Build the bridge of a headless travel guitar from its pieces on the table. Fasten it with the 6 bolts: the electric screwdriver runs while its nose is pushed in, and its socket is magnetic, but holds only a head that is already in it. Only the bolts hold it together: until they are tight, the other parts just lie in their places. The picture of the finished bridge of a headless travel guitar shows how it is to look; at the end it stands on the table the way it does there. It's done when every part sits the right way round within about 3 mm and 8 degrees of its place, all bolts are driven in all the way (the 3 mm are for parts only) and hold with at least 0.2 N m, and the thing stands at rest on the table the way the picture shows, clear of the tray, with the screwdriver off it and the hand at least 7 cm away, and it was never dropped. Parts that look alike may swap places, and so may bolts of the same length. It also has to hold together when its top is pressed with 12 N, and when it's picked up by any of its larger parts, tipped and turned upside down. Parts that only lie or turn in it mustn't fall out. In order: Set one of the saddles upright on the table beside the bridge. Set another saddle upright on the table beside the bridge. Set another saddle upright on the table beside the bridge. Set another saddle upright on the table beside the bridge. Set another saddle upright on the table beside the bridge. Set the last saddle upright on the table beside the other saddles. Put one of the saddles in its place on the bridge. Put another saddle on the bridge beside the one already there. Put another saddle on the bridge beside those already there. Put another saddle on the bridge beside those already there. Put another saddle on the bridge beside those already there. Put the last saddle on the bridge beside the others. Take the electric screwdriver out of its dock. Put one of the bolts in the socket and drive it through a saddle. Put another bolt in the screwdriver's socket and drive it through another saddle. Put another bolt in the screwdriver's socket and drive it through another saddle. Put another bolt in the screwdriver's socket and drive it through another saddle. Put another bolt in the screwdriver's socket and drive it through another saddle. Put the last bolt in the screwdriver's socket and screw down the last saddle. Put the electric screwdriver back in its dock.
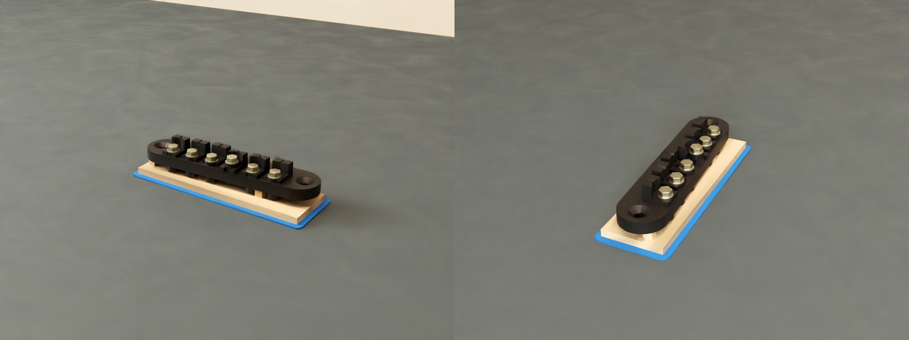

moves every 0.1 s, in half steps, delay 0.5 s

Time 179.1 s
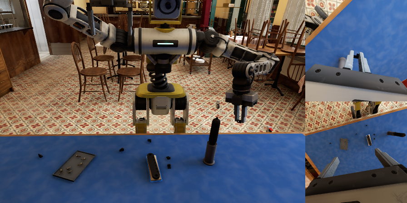C526 R462520416500600500600500504110e407499447 L589604421514598486560481422016e636558477

L409460474488576488500
L405472471487576486500
L401482471486574484500
L400490469485572483500
L400500469485566481500
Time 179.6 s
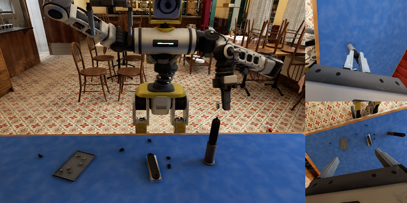C526 R462520416500600500600500504110e407499447 L568587414510594467493467406016e629557459

L403512470485560481500
L407524470482552480500
L410536471480544481500
L412546472479538479500
L416554475479530479500
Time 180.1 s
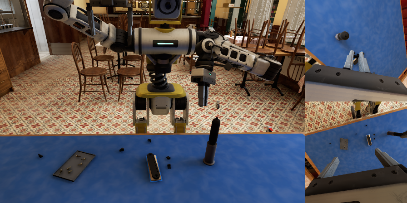C526 R462520416500600500600500504110e407499447 L542581406496588454430464438016e615554440

L418560476478524481500
L423566476477518484500
L428570478477512484500
L435574479478508486500
L441580481479504488500
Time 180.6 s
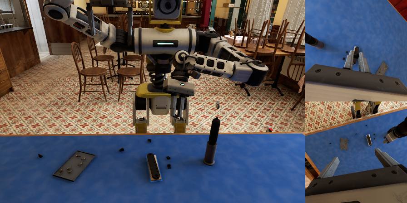C526 R462520416500600500600500504110e407499447 L517590398491581442405475480016e596555428

L448586487480502489500
L454590490481500491500
L462594493483498492500
L467592495486496493500
L472582495489496494500
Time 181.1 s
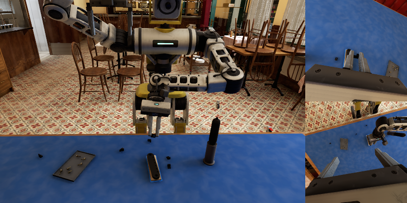C526 R462520416500600500600500504110e407499447 L497608392494569427401489497016e574562425

L479570497491496495500
L490554498
L500538500498498501500
L504522498
L502512499
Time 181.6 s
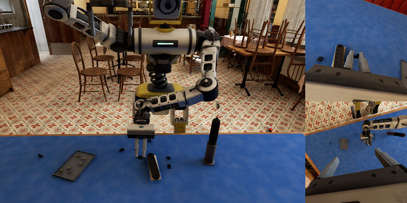C526 R462520416500600500600500504110e407499447 L486632389501556417400498498016e554574431

hold
L501502502
hold
hold
hold
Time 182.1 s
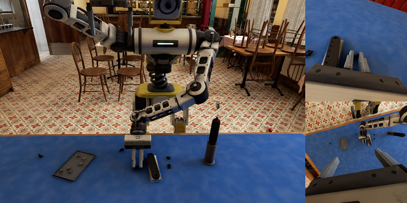C526 R463520416500600500600500504110e407499447 L484643388503553415400499496016e546580438

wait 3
L500504500
L500506500
L500506500
L500506500
L500508500
L500500500500500500515
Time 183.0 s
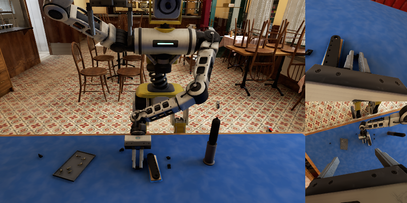C526 R462520416500600500600500504110e407499447 L484643389503553415400499496016e546580438

L500500500500500500507
hold
hold
hold
hold
